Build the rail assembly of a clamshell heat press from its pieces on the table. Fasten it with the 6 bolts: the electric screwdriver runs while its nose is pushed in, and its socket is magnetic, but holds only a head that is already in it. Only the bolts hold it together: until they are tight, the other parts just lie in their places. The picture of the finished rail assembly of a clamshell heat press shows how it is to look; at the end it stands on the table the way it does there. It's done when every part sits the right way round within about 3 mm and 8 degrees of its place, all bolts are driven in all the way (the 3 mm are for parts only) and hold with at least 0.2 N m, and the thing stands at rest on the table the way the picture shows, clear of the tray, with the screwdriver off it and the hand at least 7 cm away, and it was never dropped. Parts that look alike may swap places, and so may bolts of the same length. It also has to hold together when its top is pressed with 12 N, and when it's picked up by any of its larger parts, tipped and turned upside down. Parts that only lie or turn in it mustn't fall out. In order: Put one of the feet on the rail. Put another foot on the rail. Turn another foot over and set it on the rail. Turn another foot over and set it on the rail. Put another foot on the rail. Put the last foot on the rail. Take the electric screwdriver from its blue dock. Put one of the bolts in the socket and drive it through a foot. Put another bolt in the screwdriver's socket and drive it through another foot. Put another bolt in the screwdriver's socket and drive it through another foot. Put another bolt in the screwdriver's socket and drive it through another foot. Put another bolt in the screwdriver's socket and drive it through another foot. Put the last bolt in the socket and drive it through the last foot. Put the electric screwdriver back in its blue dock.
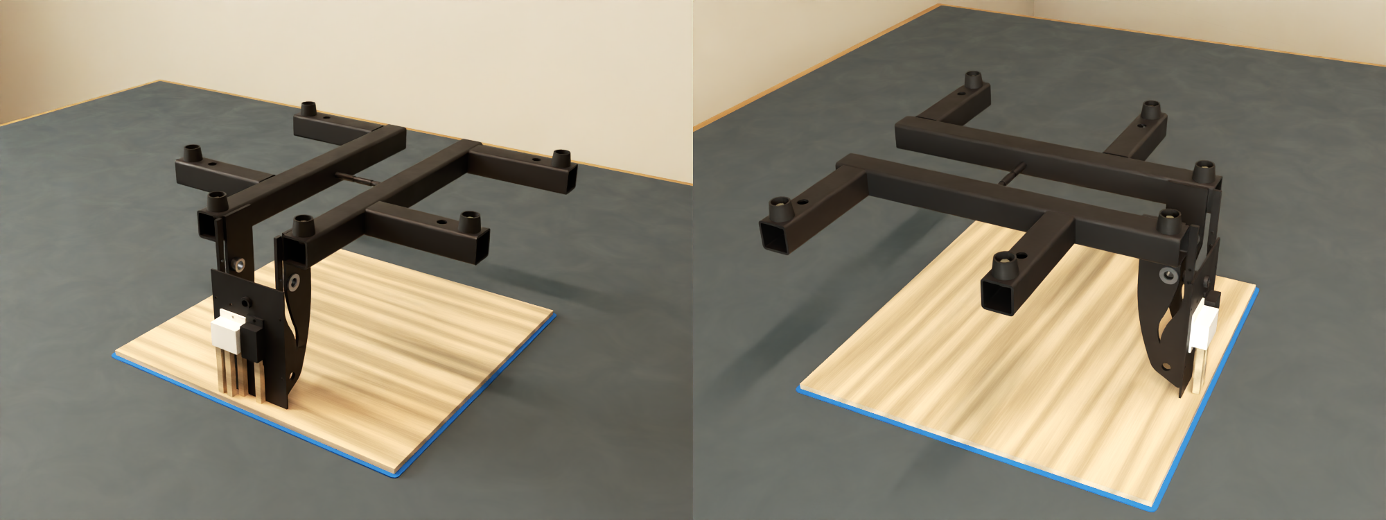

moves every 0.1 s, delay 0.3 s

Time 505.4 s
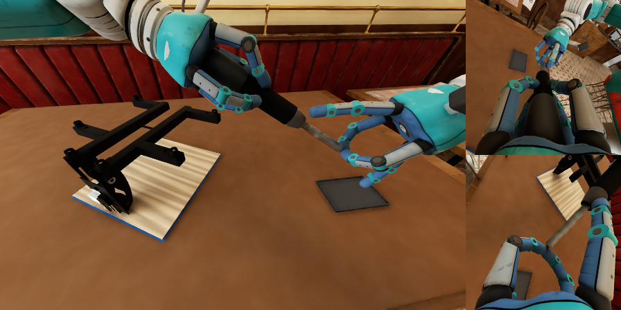C542 R543540297431571514520500598000t500495611i587500615m500505611r413500615e633489241 L508519304587545481540412474022t500517623i517500623m500482622r482500623e391494298 E512542

Rm500495497 L502499499t501474483i458494462m503540467r539493467
Rt500505496i498500501m500494496r501500501 L502499498t501474483i458494462m503540467r539493467
Ri497500502m500493495r503500502 L502499498t501474483i458494462m503540467r539493467
Rt500506495i496500502 Lt501474483i458494462m503540467r539493467
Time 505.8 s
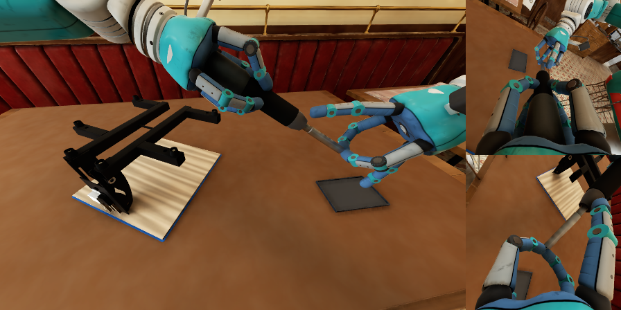C542 R543540297431571514520500598000t500495611i587500615m500506611r413500615e633489241 L509520304587545481540412474022t500517623i517500623m500482622r483500623e392495298 E512542

Rt500504496i498500501m500494496 L501499498t501474483i458494462m503540467r539493467
Rt500501499i501500500m500498499r499500499 Lt501474483i458494462m503540467r539493467
Rt500499500i503500499m500501500r498500499 Lt501474483i458494462m503540467r539493467
Rt500498500i502500499m500503500 Lt501474483i458494462m503540467r539493467
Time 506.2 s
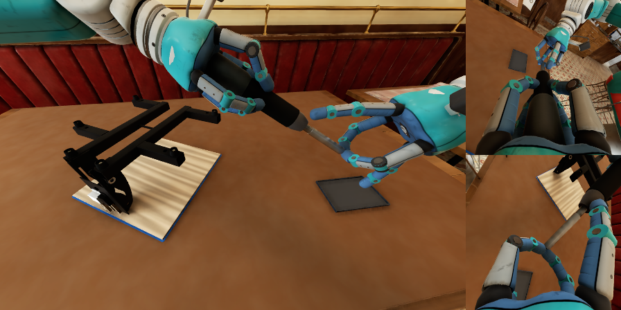C542 R544540296431571514520500598000t500495611i584500617m500506611r415500617e633489241 L509520304587545482540412474022t500517623i517500623m500482622r483500623e392495298 E512542

Rt500498500 Lt501474483i458494462m503540467r539493467
Lt501474483i458494462m503540467r539493467
Lt501474483i458494462m503540467r539493467
Rt500499500 Lt501474483i458494462m503540467r539493467
